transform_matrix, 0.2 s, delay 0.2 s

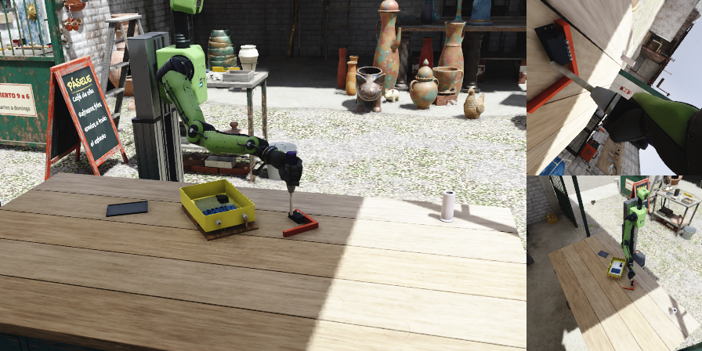R 683 -642 938, 35 -93 -14, 92 37 -14, 0, tips 36 65 102, 19 35 73, 5 34 72, -9 30 67. Base. Camera 1036 -2217 1590, -26 89 -37, 96 27 -3
matrix: -0.181 0.920 0.347 0.683 0.080 0.366 -0.927 -0.642 -0.980 -0.140 -0.140 0.938; gripper: 0.000; thumb: 0.036 0.065 0.102; index: 0.019 0.035 0.073; middle: 0.005 0.034 0.072; ring: -0.009 0.030 0.067
base: 0.000 0.000 0.000

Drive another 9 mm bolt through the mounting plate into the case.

matrix: -0.184 0.919 0.350 0.684 0.087 0.370 -0.925 -0.639 -0.979 -0.140 -0.148 0.943; thumb: 0.034 0.074 0.096; index: 0.021 0.045 0.055; middle: 0.005 0.042 0.055; ring: -0.010 0.040 0.049
